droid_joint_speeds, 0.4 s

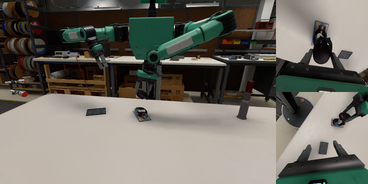R joints 78 73 -79 129 -80 74 -82, 436 -261 1025, 1 38 -92, 71 65 27, 78. L joints 94 22 -116 106 -90 50 -68, 509 -8 896, 0 -27 -96, 50 -83 24, 64. Torso joints 672. Base. Camera 1291 103 1170, -93 -16 -33, -17 99 0

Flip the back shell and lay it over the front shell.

[0.06, 0.01, -0.10, 0.01, -0.44, 0.53, 0.04, 0.29, -0.08, -0.43, -0.24, -0.36, -0.02, 0.28, -0.02, 0.51, 0.004, 0.000, 0.000, 0.000]
